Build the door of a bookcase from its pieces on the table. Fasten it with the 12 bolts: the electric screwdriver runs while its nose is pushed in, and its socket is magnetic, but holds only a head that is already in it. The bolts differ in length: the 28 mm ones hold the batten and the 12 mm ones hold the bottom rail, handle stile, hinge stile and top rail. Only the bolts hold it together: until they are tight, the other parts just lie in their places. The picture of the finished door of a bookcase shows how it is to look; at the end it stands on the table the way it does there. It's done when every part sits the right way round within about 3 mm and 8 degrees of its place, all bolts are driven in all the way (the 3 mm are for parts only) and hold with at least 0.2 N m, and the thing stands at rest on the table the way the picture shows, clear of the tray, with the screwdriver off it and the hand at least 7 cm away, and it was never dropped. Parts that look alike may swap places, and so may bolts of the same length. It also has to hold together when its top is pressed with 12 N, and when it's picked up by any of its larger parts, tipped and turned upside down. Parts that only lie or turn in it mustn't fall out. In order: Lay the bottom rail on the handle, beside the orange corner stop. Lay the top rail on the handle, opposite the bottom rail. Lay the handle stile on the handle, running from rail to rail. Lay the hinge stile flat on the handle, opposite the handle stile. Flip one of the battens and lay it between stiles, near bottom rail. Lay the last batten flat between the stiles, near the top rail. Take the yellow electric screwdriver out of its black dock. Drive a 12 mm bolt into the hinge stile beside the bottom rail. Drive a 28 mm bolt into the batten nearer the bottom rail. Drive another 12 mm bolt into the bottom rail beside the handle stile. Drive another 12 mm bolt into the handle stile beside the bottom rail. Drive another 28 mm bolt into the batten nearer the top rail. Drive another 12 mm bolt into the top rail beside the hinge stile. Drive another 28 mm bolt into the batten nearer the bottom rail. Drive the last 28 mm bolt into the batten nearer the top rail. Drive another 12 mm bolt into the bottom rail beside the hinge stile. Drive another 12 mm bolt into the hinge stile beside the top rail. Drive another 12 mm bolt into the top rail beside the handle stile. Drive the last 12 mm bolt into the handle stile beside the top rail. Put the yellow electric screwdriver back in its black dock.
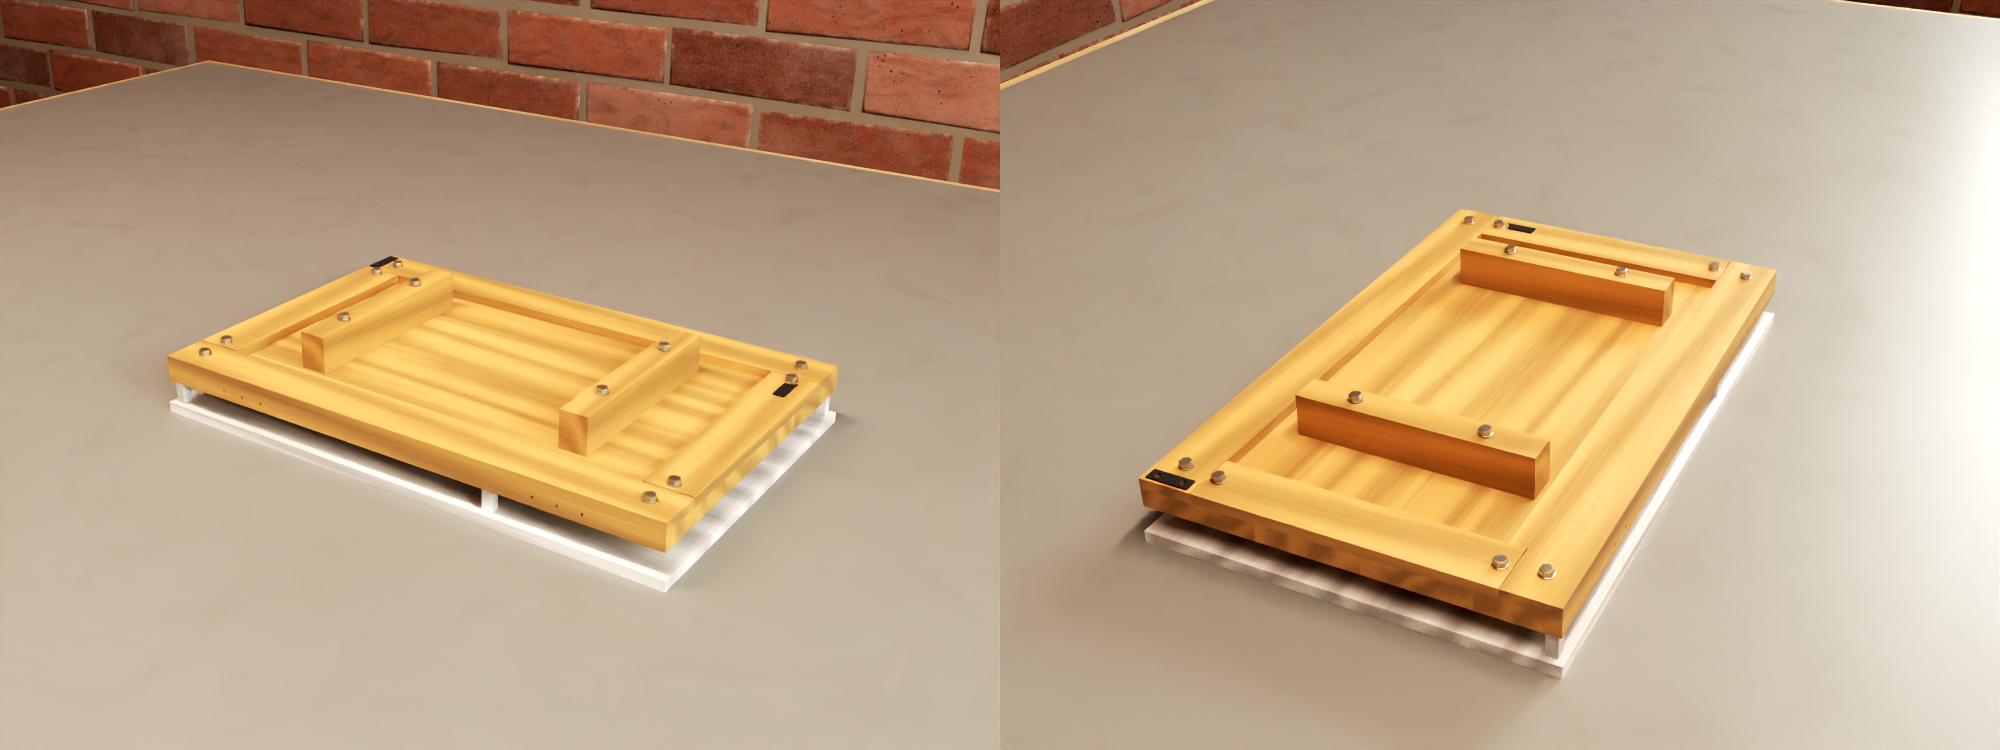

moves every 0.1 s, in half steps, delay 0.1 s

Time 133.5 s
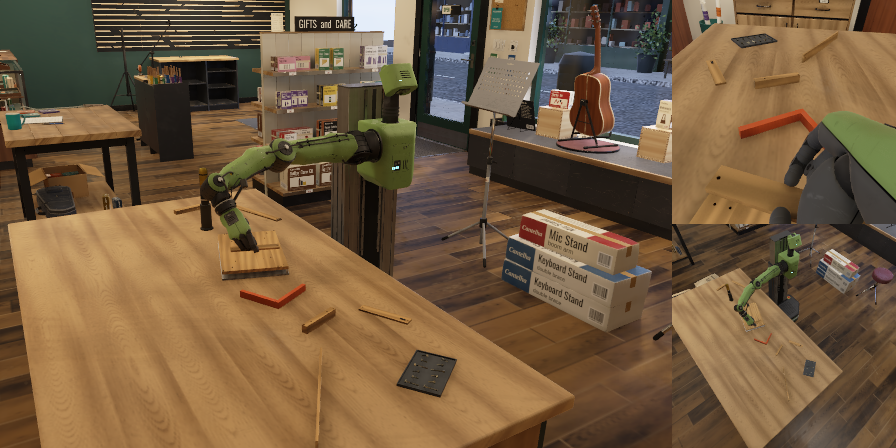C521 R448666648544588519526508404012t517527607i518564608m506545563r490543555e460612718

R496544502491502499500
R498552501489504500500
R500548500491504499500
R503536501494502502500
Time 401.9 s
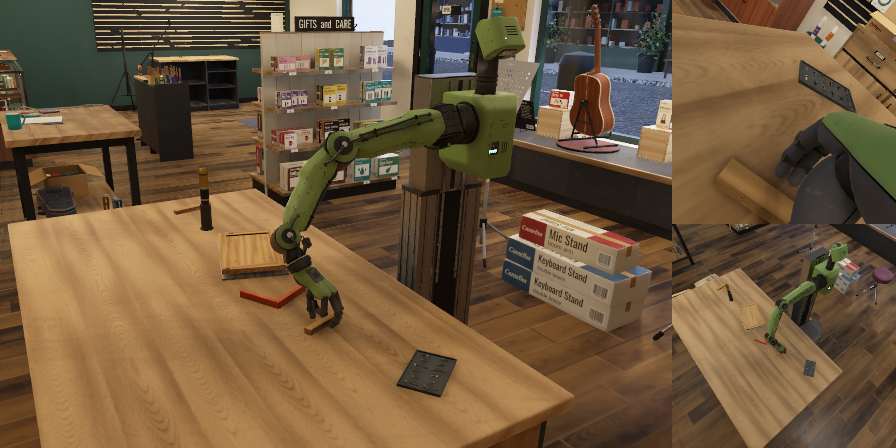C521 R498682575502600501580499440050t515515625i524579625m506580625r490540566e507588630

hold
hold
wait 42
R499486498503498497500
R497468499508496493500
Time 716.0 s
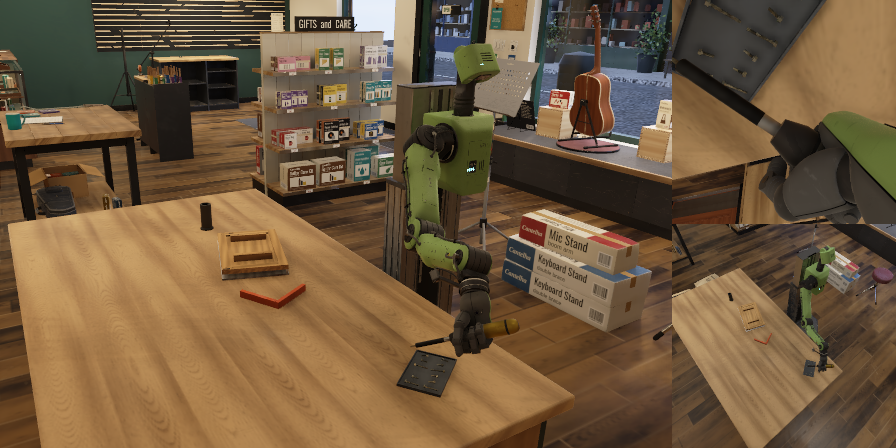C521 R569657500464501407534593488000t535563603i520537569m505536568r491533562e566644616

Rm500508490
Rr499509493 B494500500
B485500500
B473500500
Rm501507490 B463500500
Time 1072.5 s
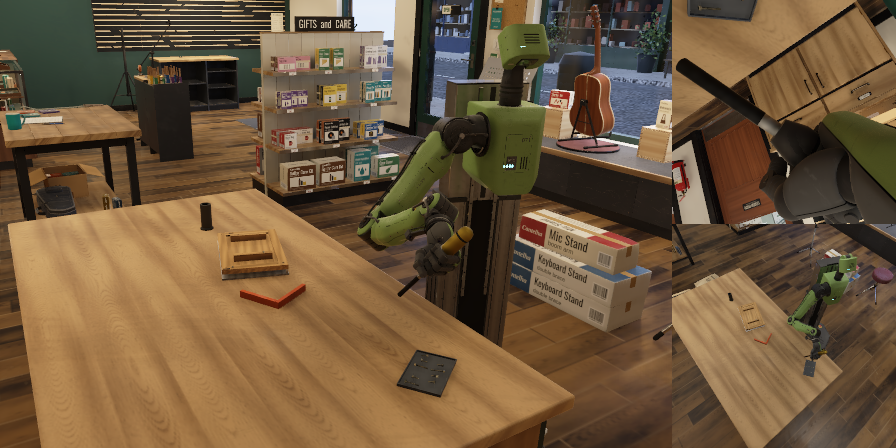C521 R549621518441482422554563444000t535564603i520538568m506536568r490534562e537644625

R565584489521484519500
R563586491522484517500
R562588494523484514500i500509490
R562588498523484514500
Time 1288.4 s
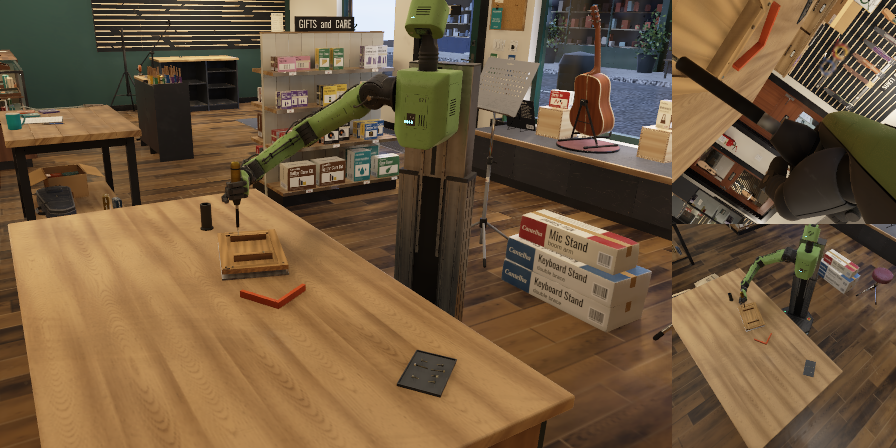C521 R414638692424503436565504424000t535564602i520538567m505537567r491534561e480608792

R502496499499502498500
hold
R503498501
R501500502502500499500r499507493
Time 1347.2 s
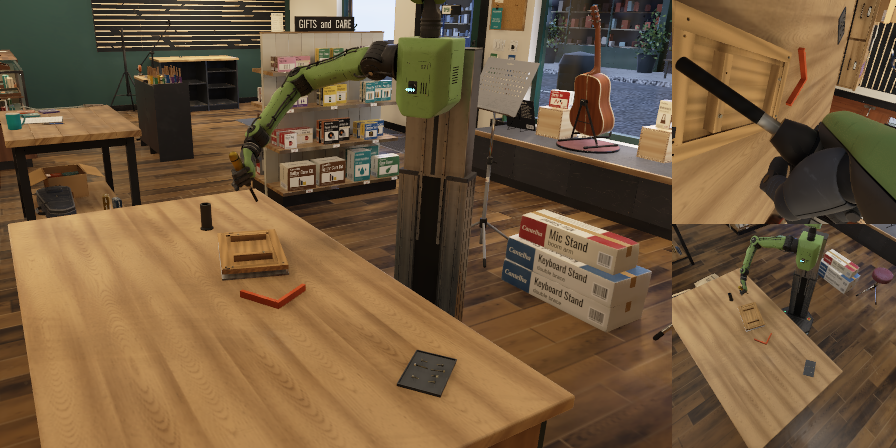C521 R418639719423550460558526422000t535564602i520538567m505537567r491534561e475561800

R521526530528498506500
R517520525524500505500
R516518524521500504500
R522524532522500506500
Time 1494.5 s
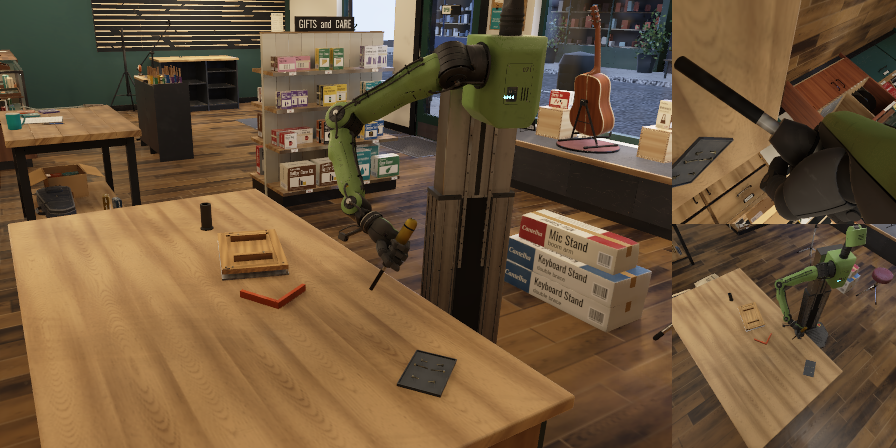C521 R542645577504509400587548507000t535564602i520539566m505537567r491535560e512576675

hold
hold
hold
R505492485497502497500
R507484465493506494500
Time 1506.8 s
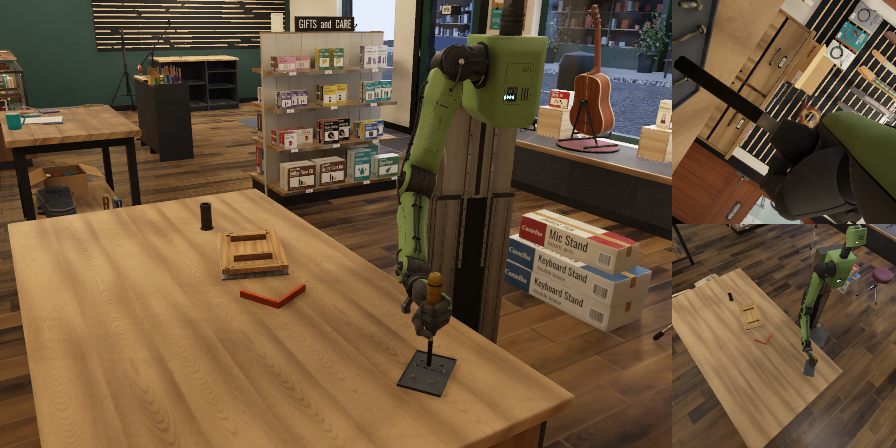C521 R547653512445503416584503445000t535564602i520539566m505537566r490535560e560610627

Rm500508495
Rr499508494
hold
hold
hold
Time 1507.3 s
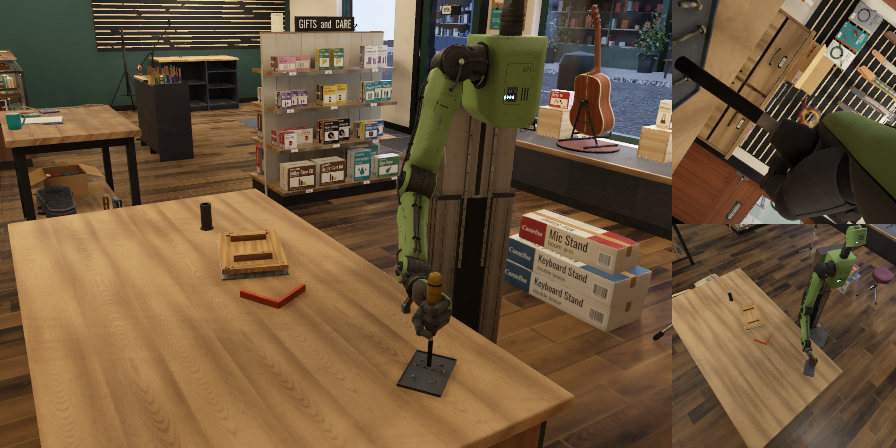C521 R547653512445503416584503445000t535565602i520539566m505537567r491535560e560610627

Ri501508491
hold
hold
hold
hold
hold
Ri501508491
hold
hold
hold
hold
hold
hold
hold
hold
hold
hold
hold
hold
hold
Rm500508494
Ri502508491
hold
hold
hold
hold
Ri500508492r499508494
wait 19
Rm499508495r499508495
hold
hold
Ri501508491
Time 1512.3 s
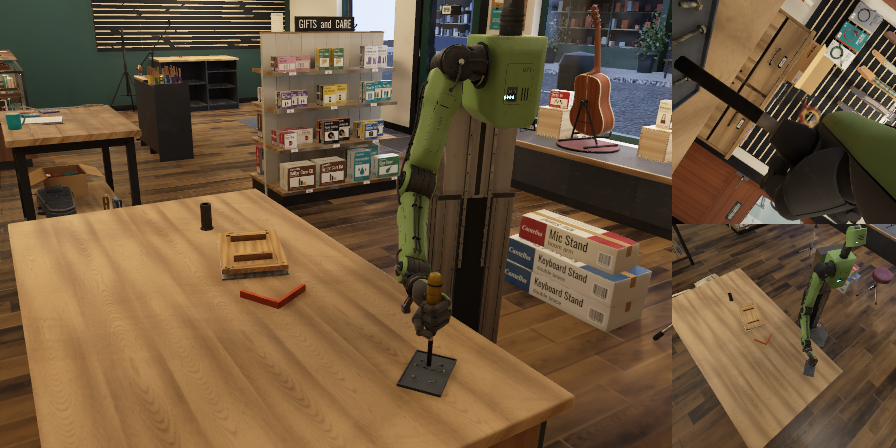C521 R547653512445503416584503445000t535565602i520539566m505537567r490535561e560610627

hold
Rm500508494
Rr499508494
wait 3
Rr499507493
Rm501508494
hold
Rr500508494
hold
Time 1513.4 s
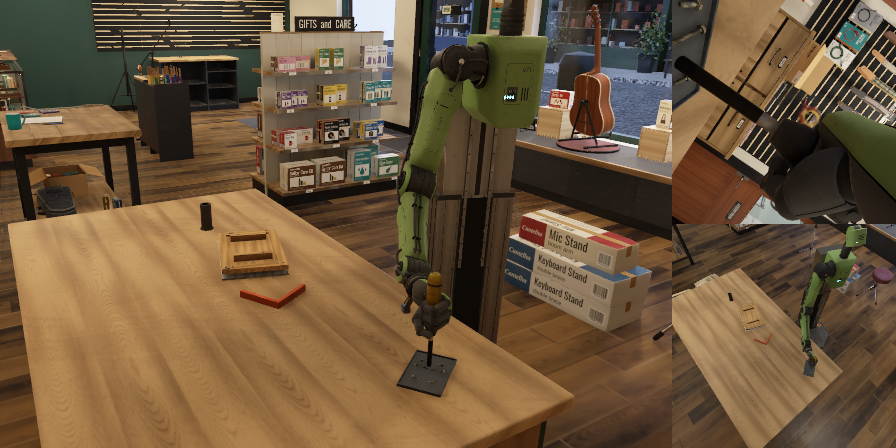C521 R547653512445503416584503445000t535565602i520539566m506537566r491535560e560610627

hold
hold
hold
Rm499508495
hold
hold
hold
Rm500508494
hold
hold
hold
Rr499508494
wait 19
Ri500508491
hold
Rm500508495
hold
hold
hold
hold
hold
Ri501508491
R498502501
R490510502
R486514503502502499500
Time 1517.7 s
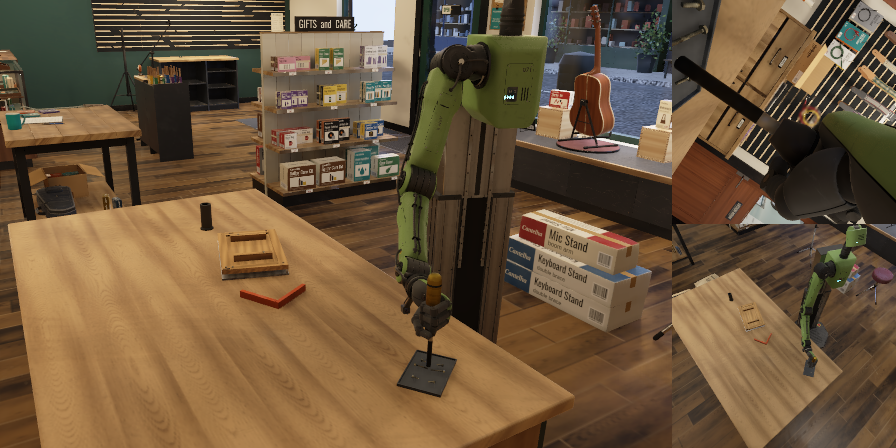C521 R546654512445503416584503445000t535565602i520539566m505537567r490535560e560610627

R491514504
R497510503
R502504504m500508494
R504500505
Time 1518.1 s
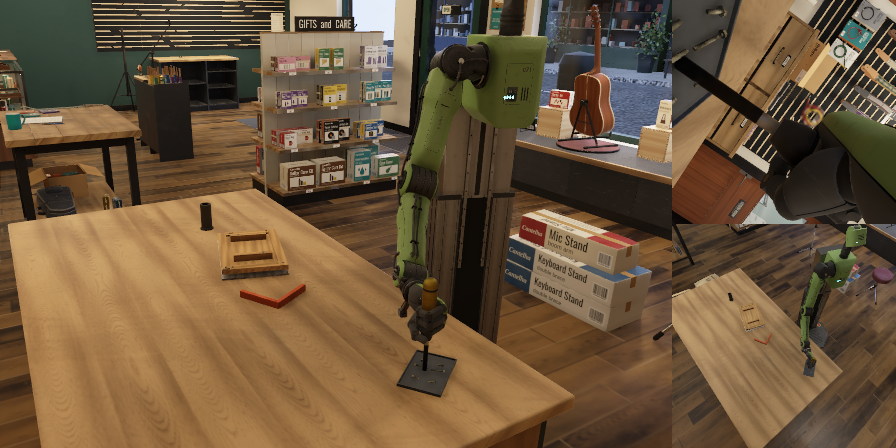C521 R545657513444503417583503444000t535565602i520539566m506537567r490535560e561609624

R504500505
R505500507
R503498507
R503500507500498500500
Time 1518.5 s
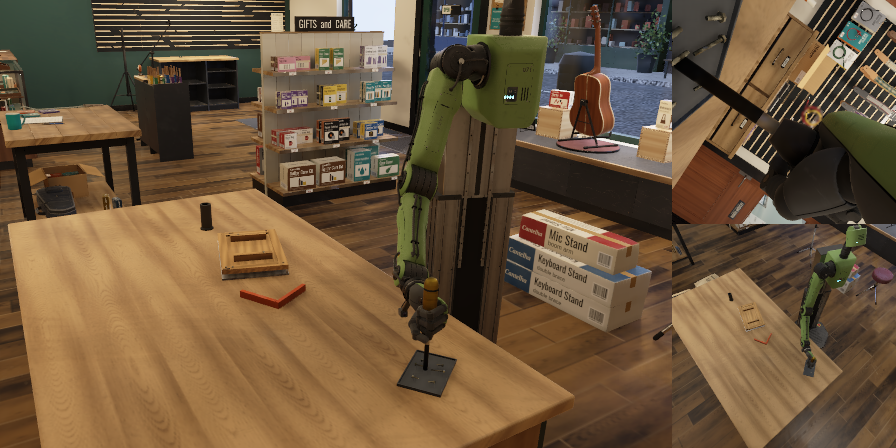C521 R545657514445503417583503445000t535565602i520539566m506537566r490535560e561609625

R503500507
R504498505
R503496501i501508492
R499488503
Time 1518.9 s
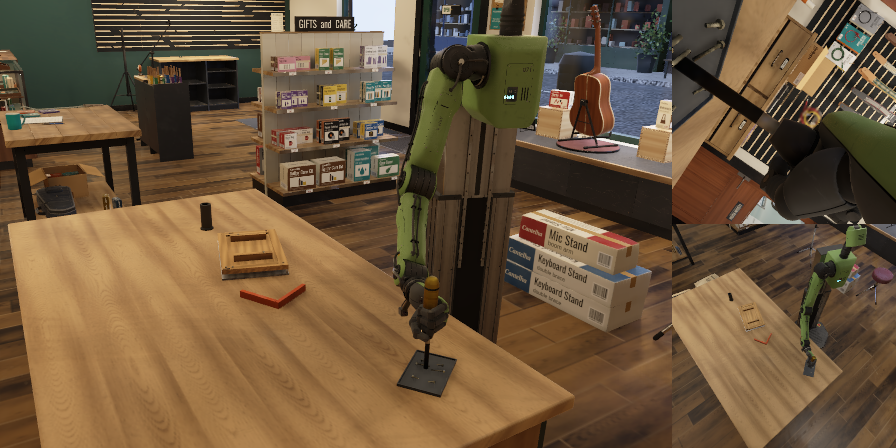C521 R546657515445503416584503446000t535565602i520539566m506537566r490535560e560610627

R495478509501498497500
R493478520500496496500
R491486532501496493500
R492496533501496493500
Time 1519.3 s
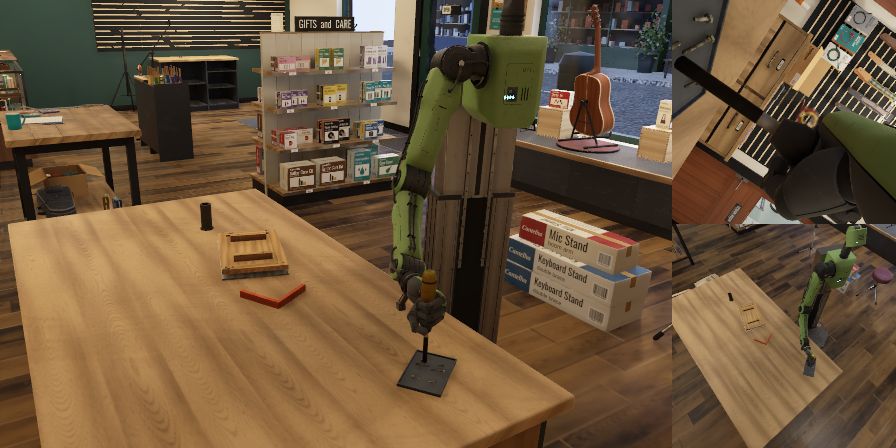C521 R545653517447504415585502447000t535565602i520539566m506537566r490535560e557610631

hold
hold
hold
R501498502
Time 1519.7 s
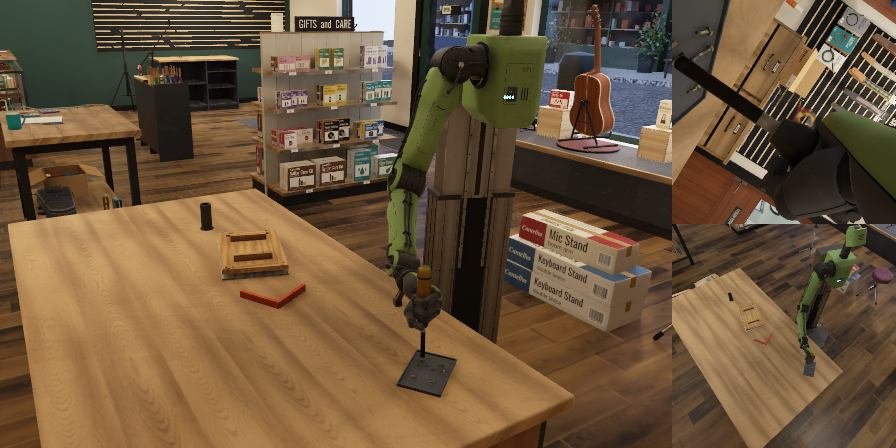C521 R544653520448505415586500448000t535565602i520539566m506537566r490535560e555611636

hold
hold
hold
Ri501508491
Rm499508495
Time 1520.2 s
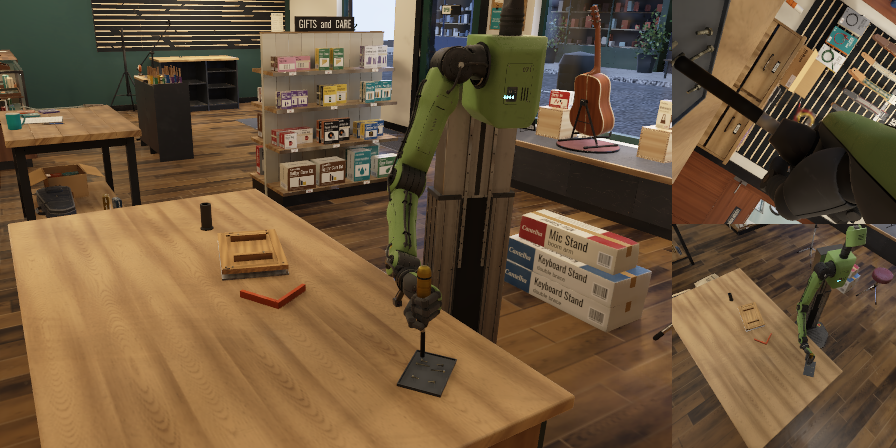C521 R544653521448505414586500448000t535565602i520539566m506537566r490535560e555611636

hold
hold
hold
hold
hold
Rm500508494
hold
hold
hold
hold
hold
hold
hold
Rm500508494
hold
hold
hold
hold
hold
hold
Rm501508495
hold
hold
hold
hold
Rm499508494
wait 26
Ri500508492
Rm500508495
hold
hold
hold
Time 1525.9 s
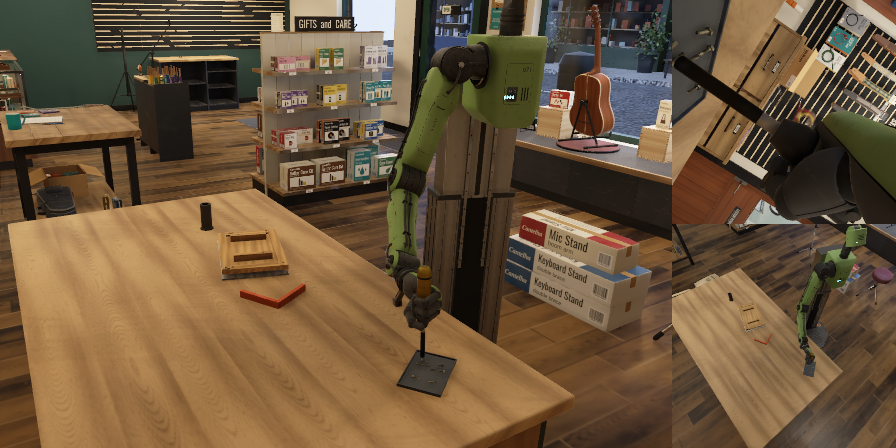C521 R544653520448505414586500448000t535565602i520539566m506537566r490535560e555611636

hold
hold
hold
Ri501508491m500508494
hold
hold
hold
hold
hold
hold
hold
Rr499507493
hold
hold
hold
hold
hold
Ri501508492r499508494
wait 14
Rr500508494
hold
hold
hold
hold
hold
hold
hold
hold
R501484502
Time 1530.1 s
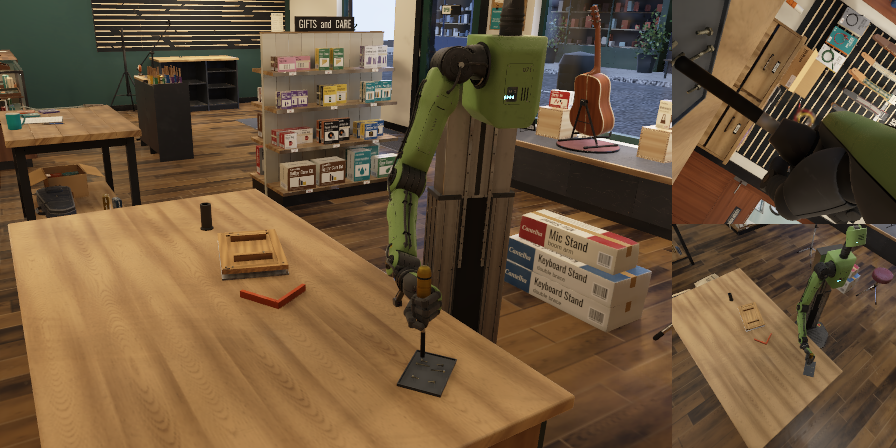C521 R544653520448505414586500448000t535565602i520539566m506537566r491535560e555611636

R499466503499498498500
R486462508506498493500
R466476518515502485500r499508495
R454486525521506478500
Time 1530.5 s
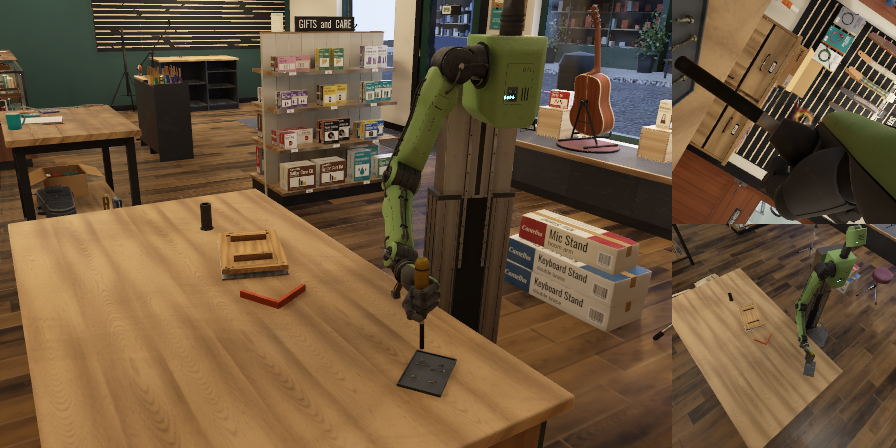C521 R542648521449509414586499449000t535565602i520539566m506537566r491535560e551610639

R451494529522508476500m500508495
R451496529522512474500i501508491
R454496530524514475500
R456496529522518476500
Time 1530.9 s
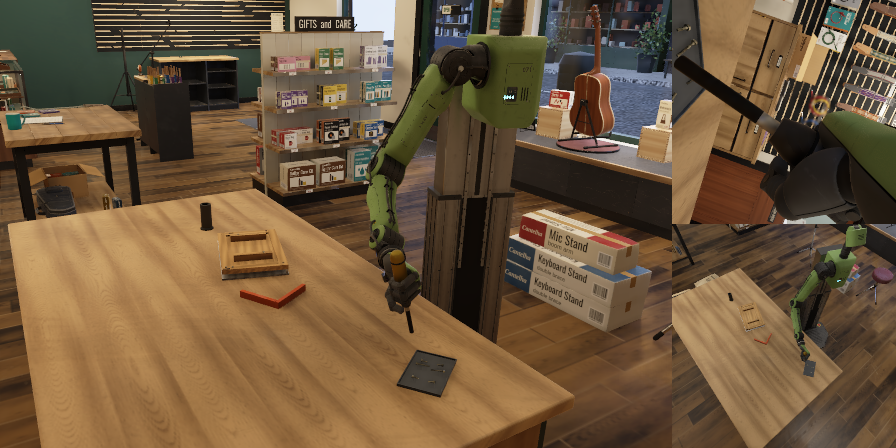C521 R531648527447531421581492442000t535565602i520539566m506537567r491535561e541606645

R458498530523520478500
R458498530521522478500r499507494
R458496530519522479500
R458496530518524480500
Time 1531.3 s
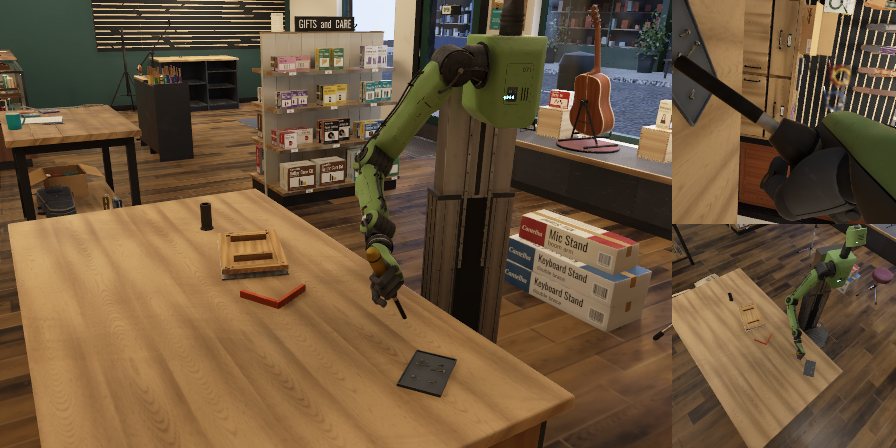C521 R522649534443551436570490430000t535565602i520539566m506537567r490535561e532601649

R460498534518526480500
R462498533516528481500m500508494
R462500533514528481500
R462500535512530482500
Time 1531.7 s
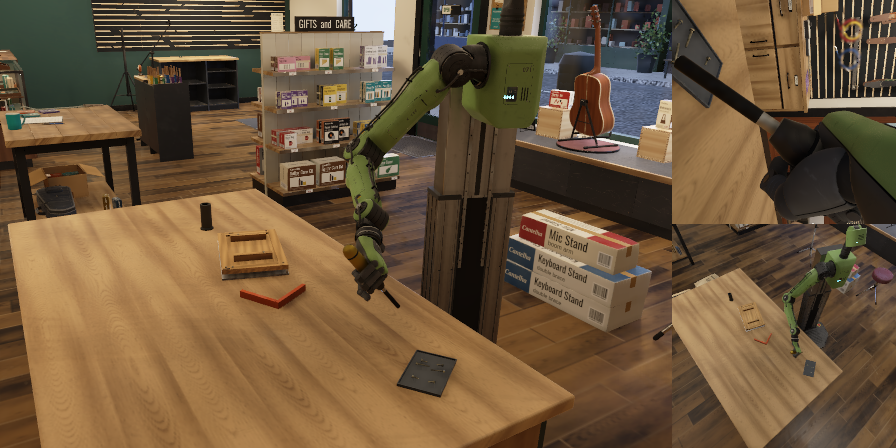C521 R513649541440565453554490417000t535565602i520539566m506537567r490535561e525595651

R463500537510532483500r499507493
R463498537511532485500m499508494
R461500537509532485500
R461500537507534486500
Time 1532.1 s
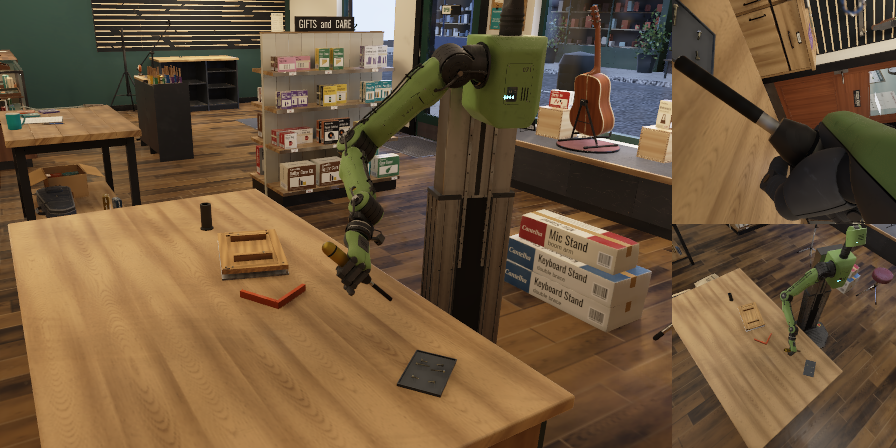C521 R505650548440575472533491406000t535565602i520539566m505537566r490535560e520590652

R460500540505534487500
R461500542504534488500m500508494
R461500542502534488500
R462502544502534488500r500508494
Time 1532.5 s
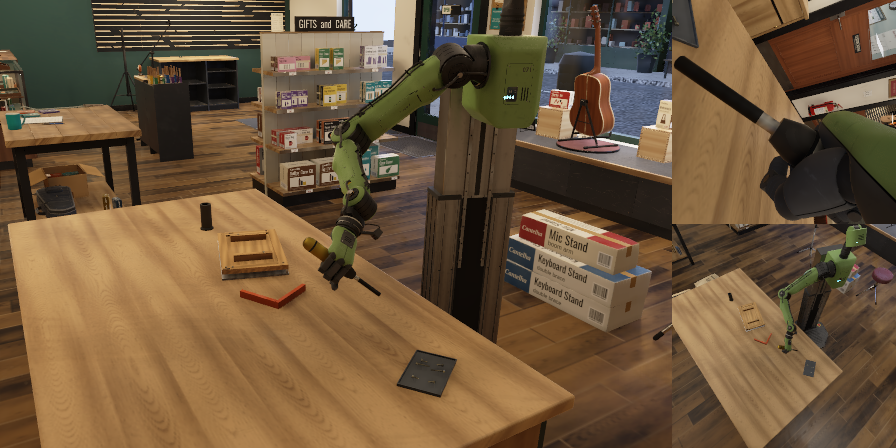C521 R497650557443581489508492401000t535565602i520539566m505537566r490535560e516585654

R463502546500534489500
R459500547498536490500
R458502550497536493500
R457502554497536493500
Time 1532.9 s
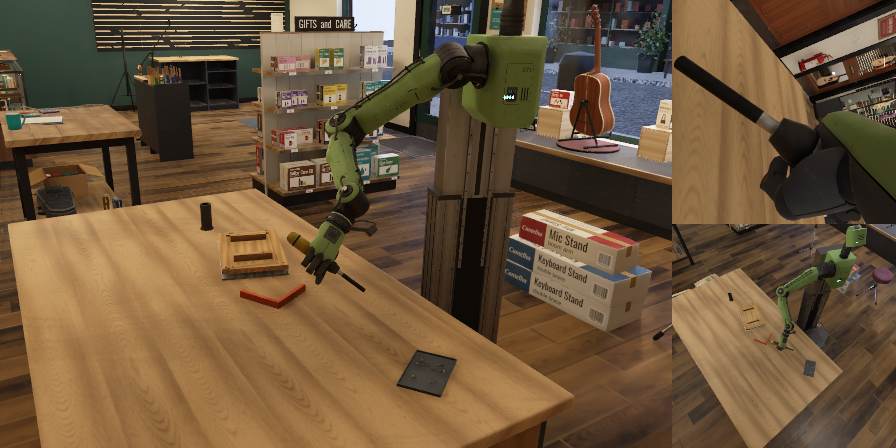C521 R488651567447585501482491402000t535565602i520539566m505537566r491535560e512579656

R456502557495536493500
R457500554493532494500
R462502550493530494500
R470502543494524496500
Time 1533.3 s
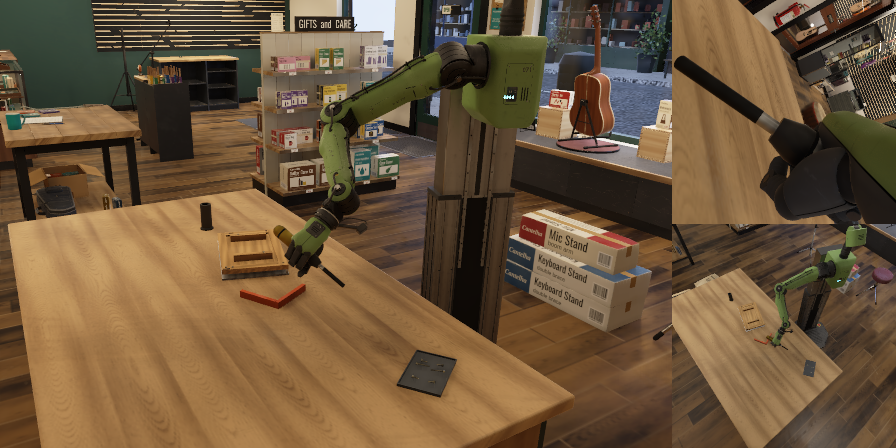C521 R479651578453588509459488410000t535565602i520539566m505537566r491535560e508572658

R477502533495518498500m500508495
R487500521497512499500
R496500510
Rr499508494
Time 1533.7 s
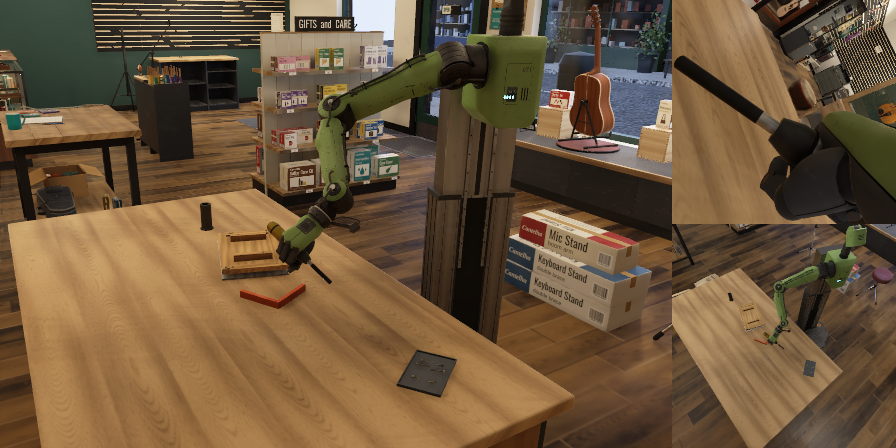C521 R475652584455589512448485416000t535565602i520539566m505537566r491535560e506568658

hold
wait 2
R506498498 B500500505
R513498484499496498500 B500500518
R529498460499492498500 B500500536
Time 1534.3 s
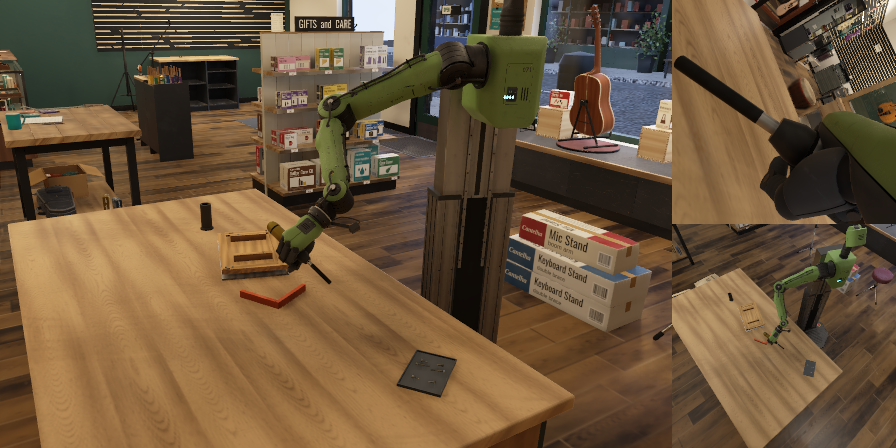C521 R475652583455588512448485416000t535565602i520539566m505537566r490535560e506568658

R548498437501488497500 B500500552
R558498431502486499500 B500500563
R554496443502488499500 B500500569
R540494466499492498500 B500500569
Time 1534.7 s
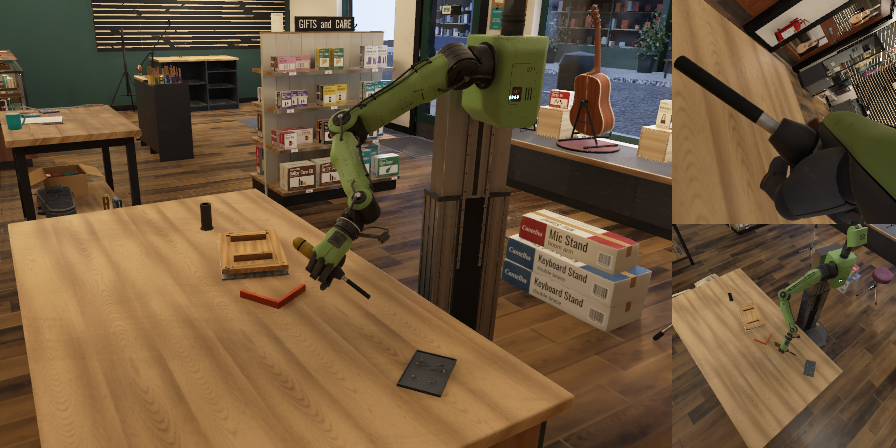C521 R498652555454589503467486407000t535565602i520539566m505537566r490535560e516578641

R519496488499496498500m501508494 B500500562
R491498510500500500500 B500500550
R465498525500506500500 B500500535
R443500541498512501500m500508494 B500500517
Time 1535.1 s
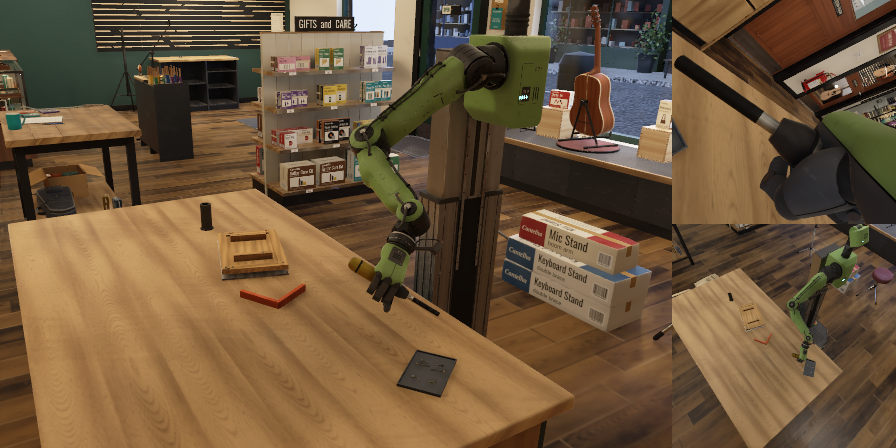C521 R528652531455589493488486402000t535565602i520539566m506537566r490535560e528581622

R431500548497514499500
R434500549499512498500
R456500535500508500500
R478500520500506500500m499508494
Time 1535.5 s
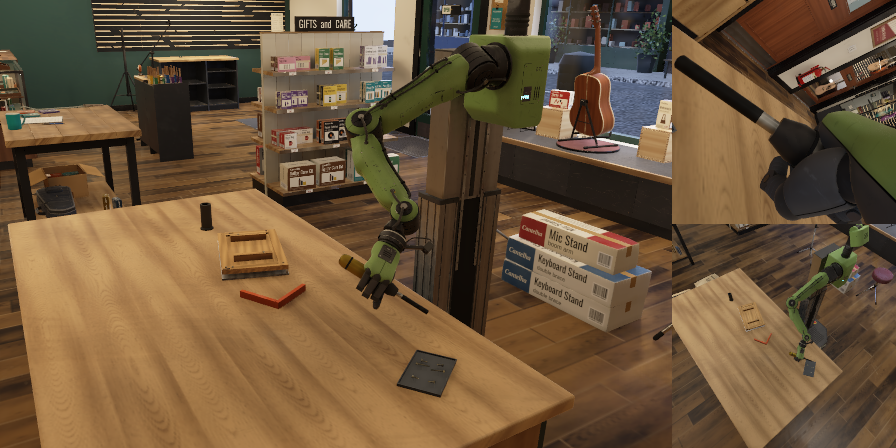C521 R520652537454589494483485403000t535565602i520539566m506537566r490535560e522570620

hold
R502500504
hold
hold
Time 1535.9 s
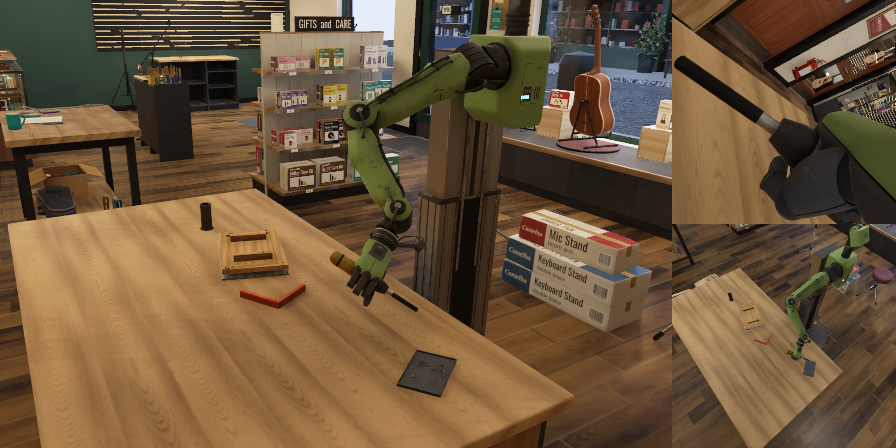C521 R517652539454589496480485403000t535565602i520539566m505537566r490535560e521567620

Ri500508492
hold
R503498501
Rm500508495
R501504502
R501518502i501508492e500520500
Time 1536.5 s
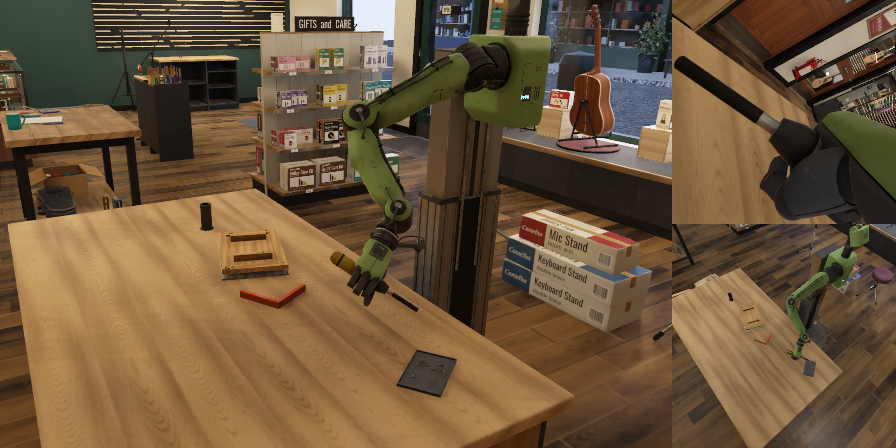C521 R517652539454589496480485403000t535565602i520539566m505537566r490535560e521568620

R501534502e499534498
R501546502e497546499
R501556502r499508494e499556498
R503564501m500508494e499564498
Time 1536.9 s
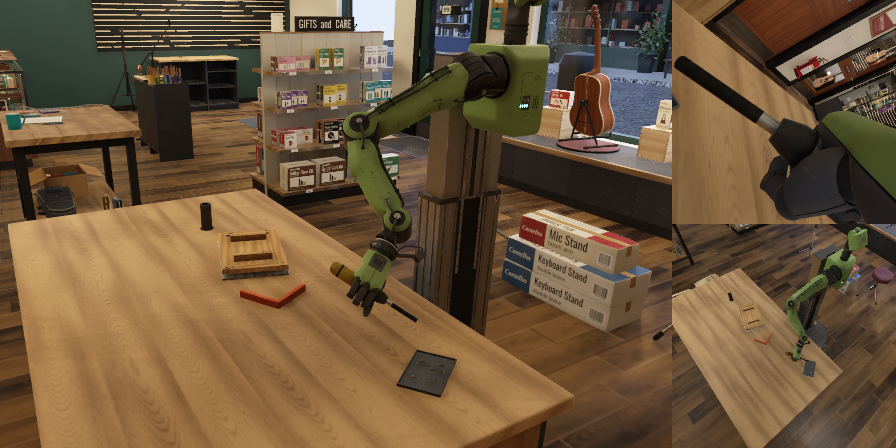C521 R517660539454589496480485403000t535565602i520539566m505537567r490535560e521574620

R503566501e497566497
R503564501e493562492
R501562502e487558490
R503554501e484550487
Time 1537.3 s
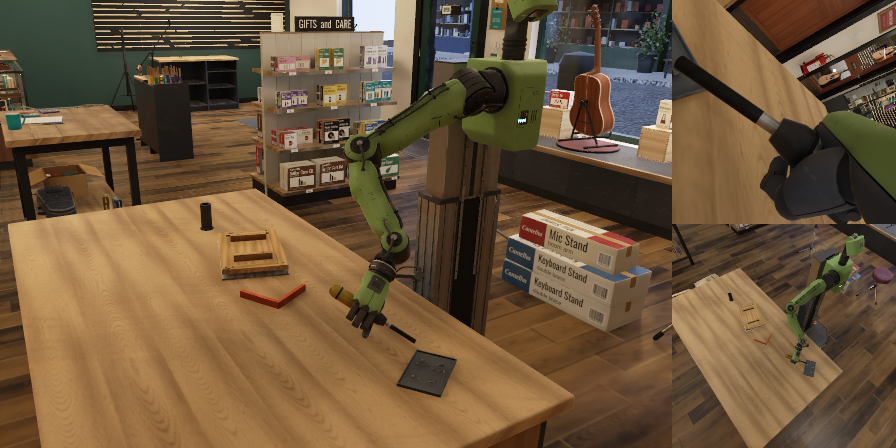C521 R517673539455589497480487403000t535565602i520539566m505537566r490535560e523588622

R503544501e483540485
R503532501e481526486
R503516501e484510487
hold
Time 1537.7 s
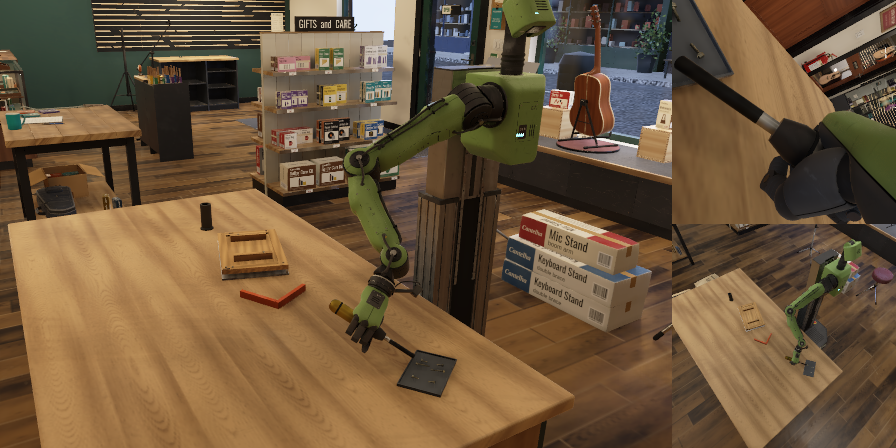C521 R517682539455589497480486403000t535565602i520539566m505537566r490535560e522598621

hold
Ri501508491
hold
hold
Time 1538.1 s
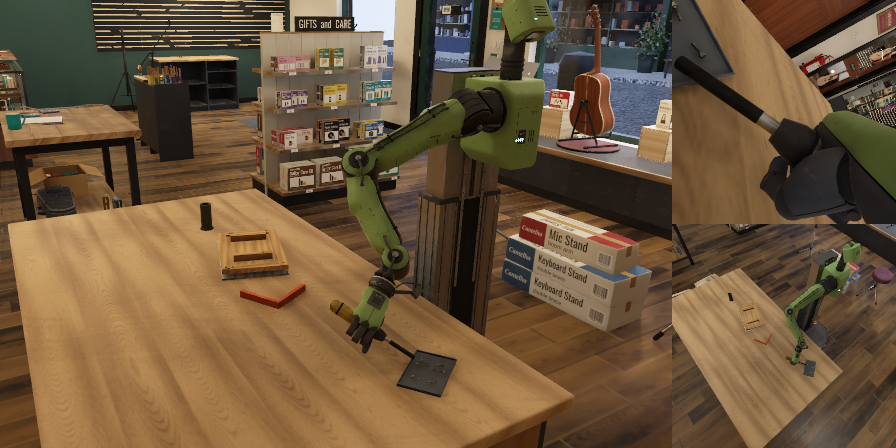C521 R517682539454589496480485403000t535565602i520539566m505537566r490535560e521598620

hold
hold
Rr500508494
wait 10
Rr499507493
hold
hold
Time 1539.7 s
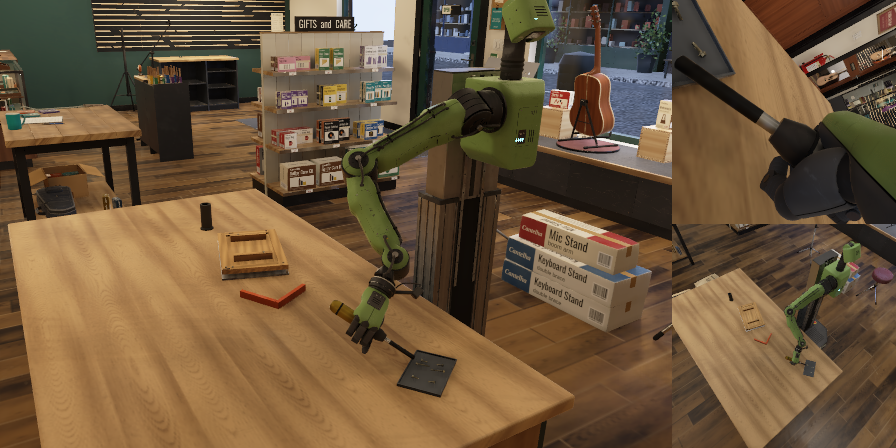C521 R517682539454589496480485403000t535565602i520539566m505537566r491535560e521598620

hold
hold
hold
Ri502508491r499508494
hold
hold
hold
Ri501508492
hold
Ri500508492
hold
hold
hold
hold
hold
hold
hold
hold
hold
hold
hold
hold
hold
hold
hold
hold
hold
hold
Rr500508494
hold
hold
Ri501508491
hold
hold
hold
hold
hold
Rr499508494
hold
hold
hold
hold
hold
hold
hold
hold
hold
hold
hold
hold
hold
hold
hold
hold
hold
Rr499508494
hold
hold
hold
Ri500508491
hold
hold
hold
hold
hold
hold
hold
hold
hold
Ri501508492
hold
hold
hold
hold
hold
hold
Ri501508491
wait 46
Rr500508493
hold
Rm500508494
hold
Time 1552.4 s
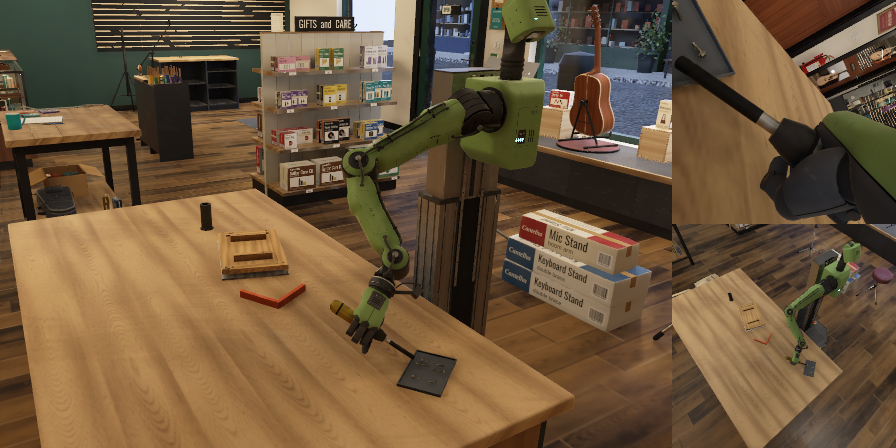C521 R517682539454589496480485403000t535565602i520539566m505537566r491535560e521598620

hold
hold
Rr499508494
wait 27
Rr499508495
hold
hold
hold
Rm499508494
hold
Rr499508494
Rm500508494
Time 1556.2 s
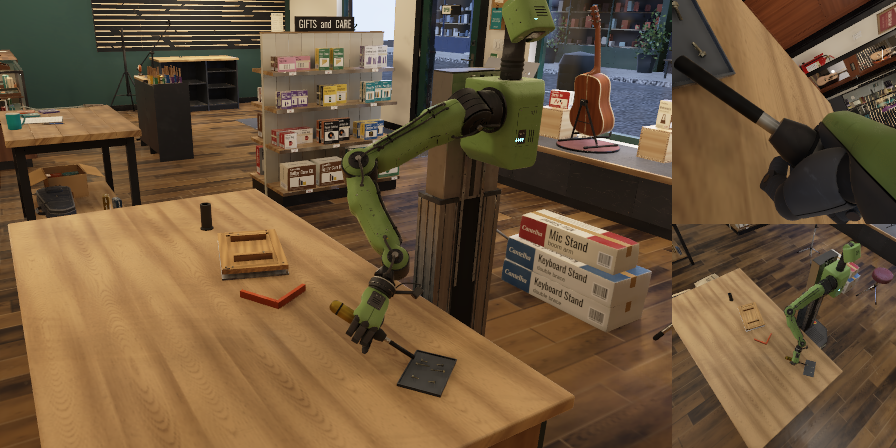C521 R517682539454589496480485403000t535565602i520539566m505537566r490535561e521598620

hold
hold
hold
hold
hold
Rr499507493
hold
hold
hold
hold
Rm501508494r500508494
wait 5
Rm499508495
Ri501508492
hold
hold
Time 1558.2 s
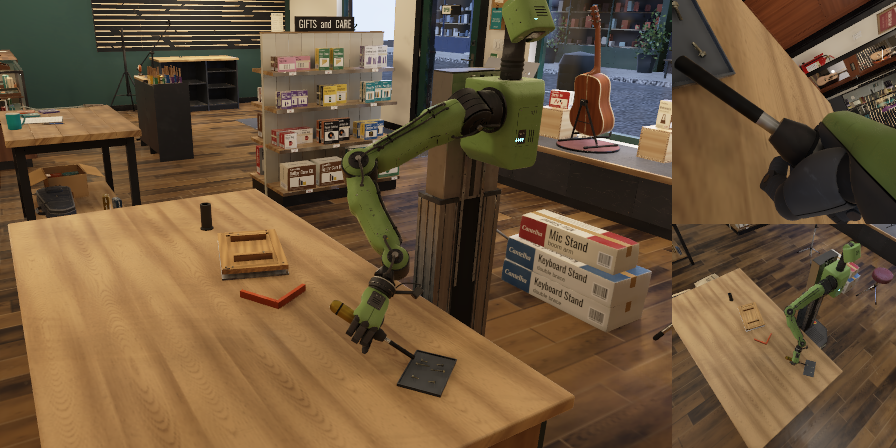C521 R517682539454589496480485403000t535565602i520539566m505537566r491535560e521598620

hold
Rm500508494
hold
R502506504
R505514507502502499500
R505516507
R506510504502502499500
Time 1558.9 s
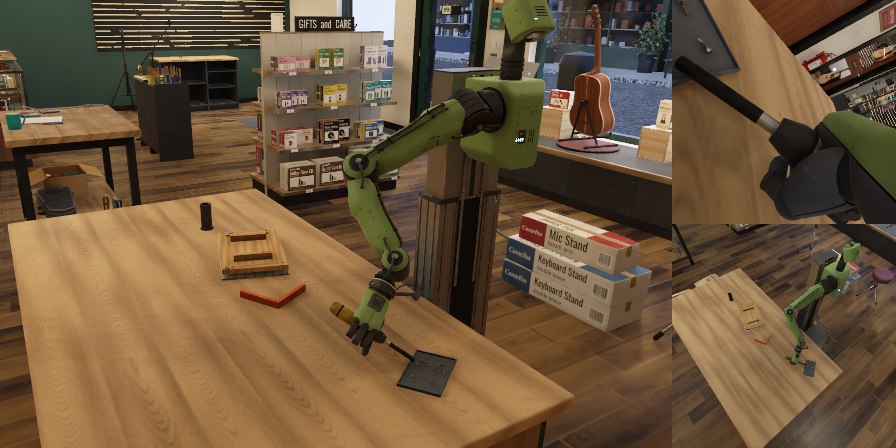C521 R517684540455589497479486403000t535565602i520539566m505537566r491535560e522600621

R505506502
R507502501r499508494
R506498500
R506498500
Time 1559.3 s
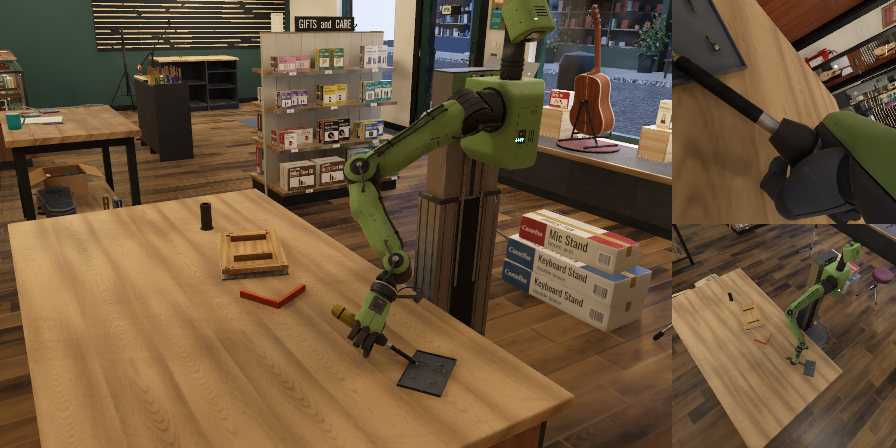C521 R518685540455589498478487403000t535565602i520539566m505537566r491535560e523602622

R506500500
hold
R504500500
hold
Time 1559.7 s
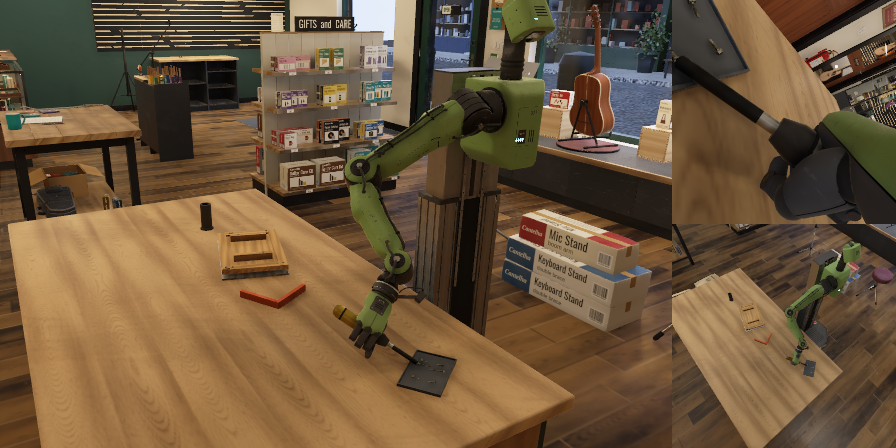C521 R519685540455589498478487403000t535565602i520539566m505537566r490535560e523603622

R503502501
hold
R505500502500502500500
R506500504500504500500
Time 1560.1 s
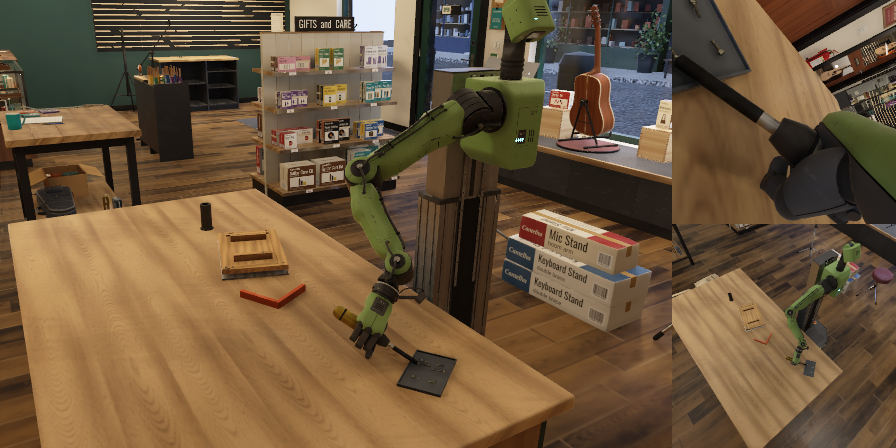C521 R519686540455589498478487403000t535565602i520539566m505537566r490535560e524604622

R510500503500504500500
R511498500
R513498499i501508491
R510498498
